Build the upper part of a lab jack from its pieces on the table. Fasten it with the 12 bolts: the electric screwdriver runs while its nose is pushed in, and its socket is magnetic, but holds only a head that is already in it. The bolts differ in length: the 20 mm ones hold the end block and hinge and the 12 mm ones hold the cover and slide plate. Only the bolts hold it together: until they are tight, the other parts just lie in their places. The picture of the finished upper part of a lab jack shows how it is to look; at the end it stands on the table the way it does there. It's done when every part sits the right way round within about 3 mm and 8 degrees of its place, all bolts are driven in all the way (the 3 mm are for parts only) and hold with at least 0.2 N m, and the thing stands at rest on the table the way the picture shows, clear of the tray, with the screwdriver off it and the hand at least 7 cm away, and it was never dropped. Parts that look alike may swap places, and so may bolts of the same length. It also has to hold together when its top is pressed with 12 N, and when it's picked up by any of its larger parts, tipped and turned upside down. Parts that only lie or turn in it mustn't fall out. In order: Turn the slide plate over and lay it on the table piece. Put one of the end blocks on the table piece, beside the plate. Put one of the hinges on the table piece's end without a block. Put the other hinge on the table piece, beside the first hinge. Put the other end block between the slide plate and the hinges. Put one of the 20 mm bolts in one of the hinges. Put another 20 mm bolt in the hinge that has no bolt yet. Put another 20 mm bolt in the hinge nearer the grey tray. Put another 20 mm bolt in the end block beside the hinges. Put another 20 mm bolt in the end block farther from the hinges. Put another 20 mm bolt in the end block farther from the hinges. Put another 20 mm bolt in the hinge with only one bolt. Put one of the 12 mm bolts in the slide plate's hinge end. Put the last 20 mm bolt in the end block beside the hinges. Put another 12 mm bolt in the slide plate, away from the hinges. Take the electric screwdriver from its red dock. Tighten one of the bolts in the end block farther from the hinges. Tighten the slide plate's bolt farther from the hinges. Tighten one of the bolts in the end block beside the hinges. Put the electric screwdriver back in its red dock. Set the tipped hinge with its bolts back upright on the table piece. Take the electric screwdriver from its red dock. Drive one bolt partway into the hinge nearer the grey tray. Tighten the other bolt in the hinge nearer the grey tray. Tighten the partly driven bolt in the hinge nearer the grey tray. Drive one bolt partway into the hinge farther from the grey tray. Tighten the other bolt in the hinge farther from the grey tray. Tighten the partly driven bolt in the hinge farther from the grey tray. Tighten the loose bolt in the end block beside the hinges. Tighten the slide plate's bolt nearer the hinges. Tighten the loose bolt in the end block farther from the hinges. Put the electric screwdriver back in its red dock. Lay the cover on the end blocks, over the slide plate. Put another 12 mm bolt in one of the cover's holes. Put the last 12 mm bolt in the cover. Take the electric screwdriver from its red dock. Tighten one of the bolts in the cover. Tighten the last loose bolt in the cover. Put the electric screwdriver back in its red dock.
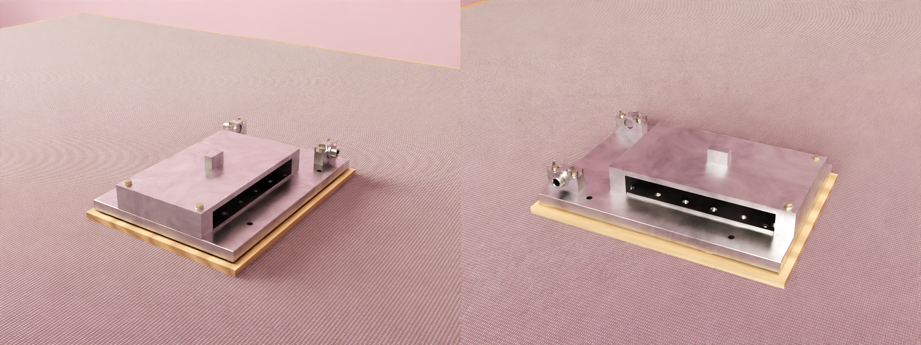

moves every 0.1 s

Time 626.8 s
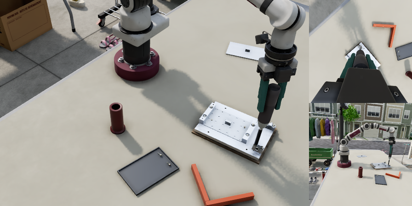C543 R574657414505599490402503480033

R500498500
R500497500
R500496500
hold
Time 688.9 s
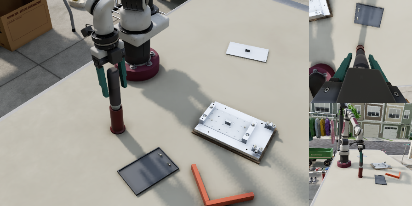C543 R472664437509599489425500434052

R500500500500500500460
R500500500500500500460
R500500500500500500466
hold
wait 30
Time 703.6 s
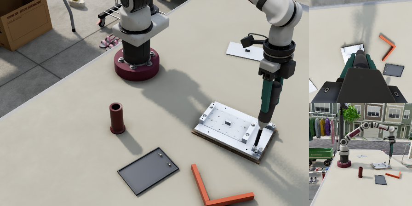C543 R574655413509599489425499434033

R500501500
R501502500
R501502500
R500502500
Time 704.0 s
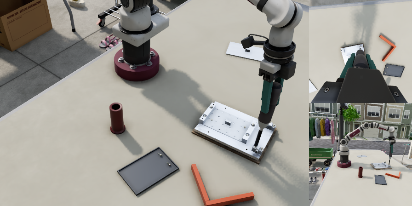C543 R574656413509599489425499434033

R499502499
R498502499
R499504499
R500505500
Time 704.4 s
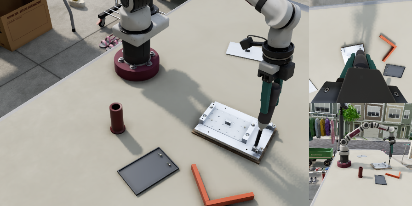C543 R574656413509599490425500434033

R500506500
R499506500
hold
R500504500
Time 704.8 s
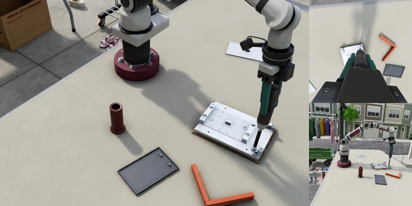C543 R574657413508599489425499434033

hold
hold
hold
hold
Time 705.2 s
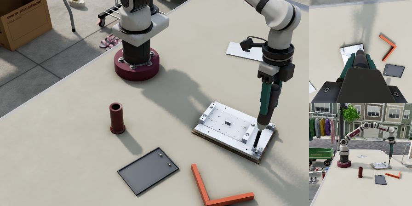C543 R574657413508599489425499434033

hold
hold
hold
hold
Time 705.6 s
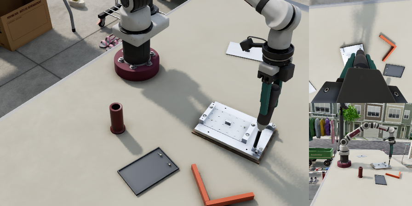C543 R574657413508599489425499434033

hold
hold
hold
hold
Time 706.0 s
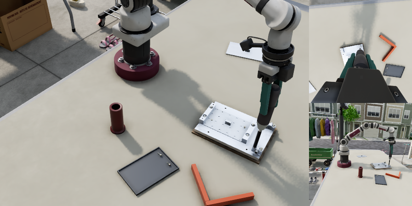C543 R574657413508599489425499434033

hold
hold
hold
hold
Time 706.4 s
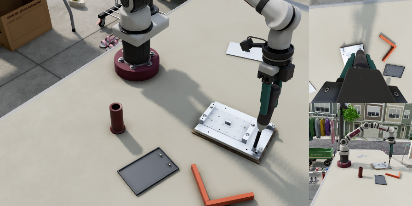C543 R574657413508599489425499434033

hold
hold
hold
hold
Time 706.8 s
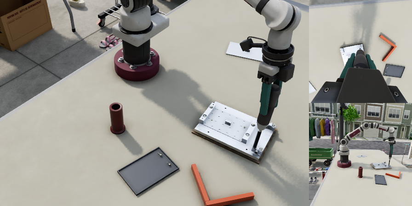C543 R574657413508599489425499434033

hold
hold
hold
hold
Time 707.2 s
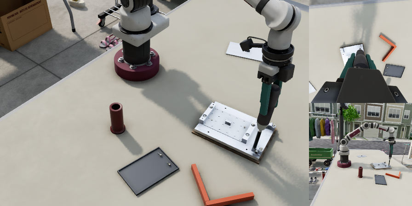C543 R574657413508599489425499434033

hold
hold
hold
hold
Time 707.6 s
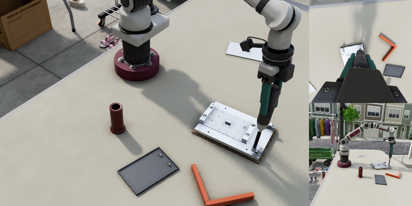C543 R574657413508599489425499434033

hold
hold
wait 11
R500500500
R500496500
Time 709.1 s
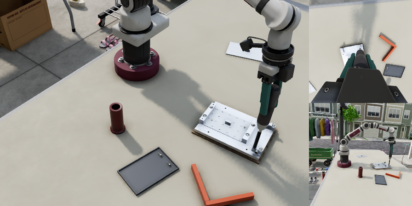C543 R574657413508599489425499434033

R500493500
R500490500
R500488500
R500488499
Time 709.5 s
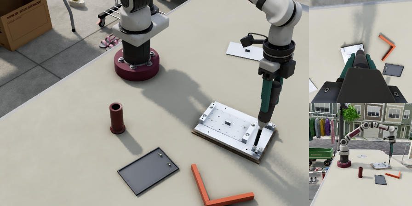C543 R574654413509599489425499434033

R504492497
R510497494
R511502494
R508504495
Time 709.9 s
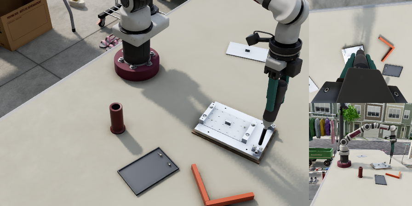C543 R576652412508599489425499434033

R504503498
hold
R500500500
hold
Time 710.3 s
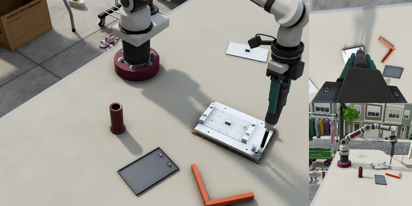C543 R578654411509599489425499434033

R500499500
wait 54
R501500500
R501501500
R501502500
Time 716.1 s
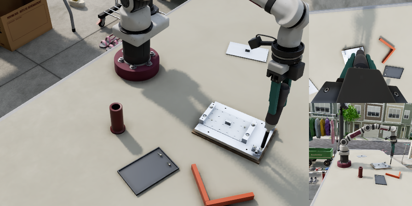C543 R578654411509599489425499434033

R501502501
hold
R500500500
hold
hold
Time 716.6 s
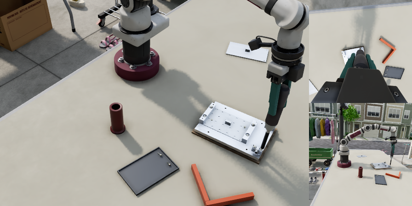C543 R578655411509599489425499434033

hold
hold
hold
hold
hold
hold
hold
hold
hold
hold
hold
hold
hold
R499498500
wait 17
R500500500
R500502500
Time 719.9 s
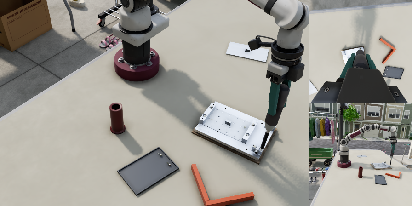C543 R578655411509599489425499434033

R500503500
R500502500
hold
R500500500
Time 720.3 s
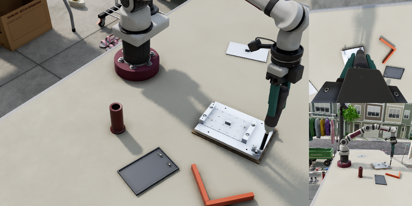C543 R578656411508599489425499434033

R499501500
R500503499
R500504499
R501505500
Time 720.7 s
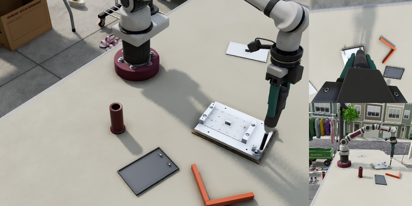C543 R578656411508599489425499434033

hold
hold
hold
hold
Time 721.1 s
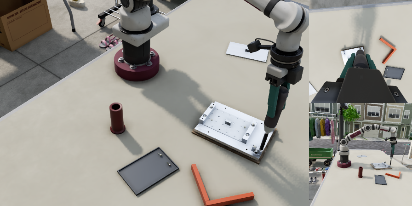C543 R578657411508599489425499434033

hold
hold
hold
hold
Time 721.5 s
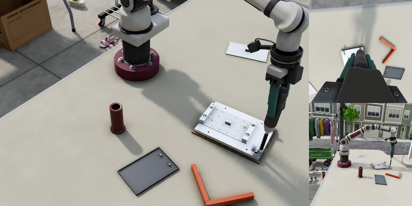C543 R578657411508599489425499434033

R500503500
hold
hold
hold
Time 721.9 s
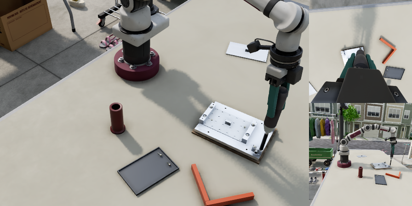C543 R578657411509599489425499434033

hold
hold
hold
hold
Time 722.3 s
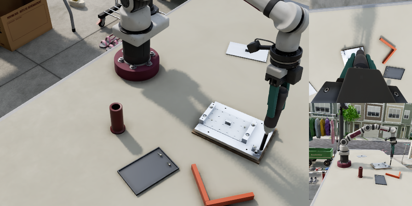C543 R578657411509599489425499434033

hold
hold
hold
hold
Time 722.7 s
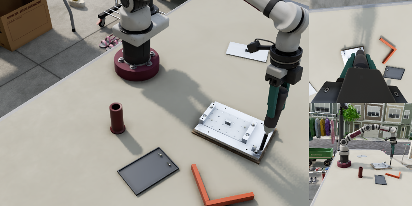C543 R578657411509599489425499434033

hold
hold
hold
hold
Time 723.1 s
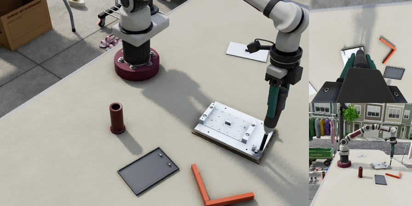C543 R578657411509599489425499434033

hold
hold
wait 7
R500503500
R500504500
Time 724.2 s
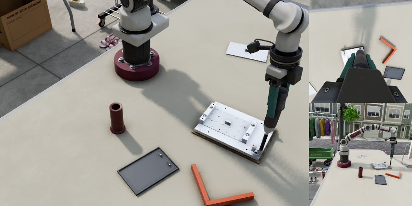C543 R578657411509599489425499434033

R500505500
hold
hold
hold
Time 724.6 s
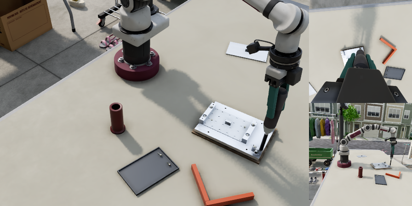C543 R578658411509599489425499434033

hold
R500504500
hold
hold
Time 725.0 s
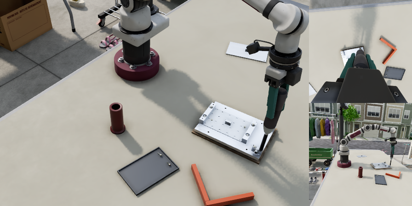C543 R578658411509599489425499434033

R500504500
hold
hold
R501504500
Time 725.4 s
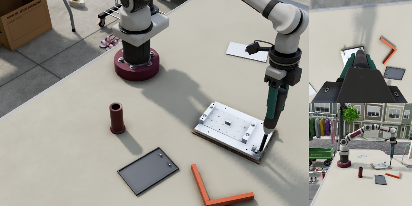C543 R578658411509599489425499434033

hold
R500505500
hold
hold
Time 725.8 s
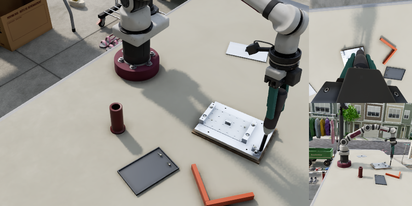C543 R578658411509599489425499434033

hold
hold
hold
hold
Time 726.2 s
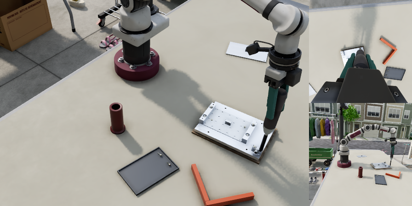C543 R578658411509599489425499434033

hold
hold
hold
hold
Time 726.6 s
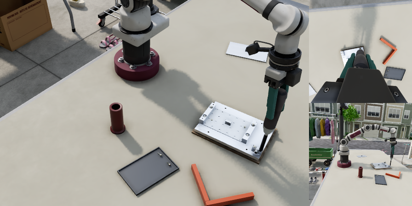C543 R578659411509599489425499434033

hold
R501504500
hold
R500505500
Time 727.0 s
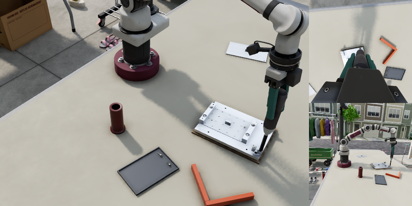C543 R578659411509599489425499434033

hold
hold
hold
hold
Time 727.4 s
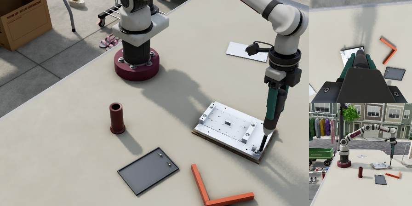C543 R578659411509599489425499434033

hold
hold
hold
hold
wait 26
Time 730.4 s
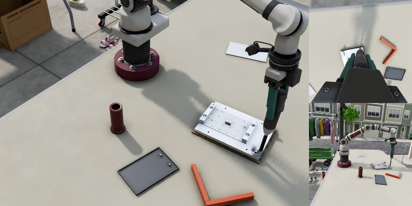C543 R578659411509599489425499434033

hold
hold
hold
R501503500
R500500500
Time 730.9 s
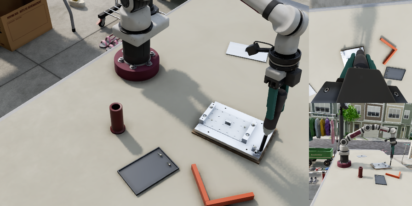C543 R578659411509599489425499434033

R500497500
R500495500
R500493500
R499489500
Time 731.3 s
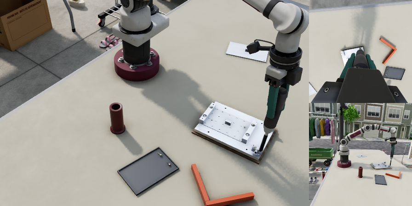C543 R578657411509599489425499434033

R498488501
R494491504
R490494506
R490499506
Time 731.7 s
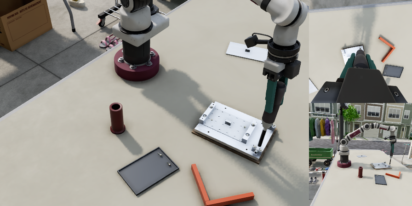C543 R575654412509599489425499434033

R494503504
R497503502
hold
hold
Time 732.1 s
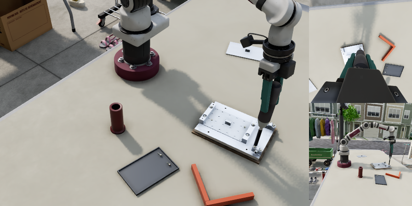C543 R574655413509599489425499434033

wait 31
R500500500
R500501500
R499502501
R499502501
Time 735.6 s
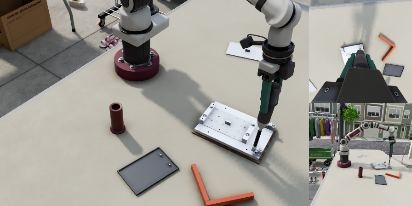C543 R574656413509599489425499434033

R500501500
hold
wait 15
R500500500
R500501500
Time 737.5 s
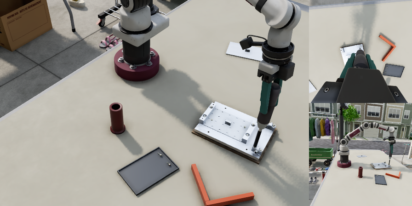C543 R574656413509599489425499434033

R500502500
R500502501
R500504501
R500505500
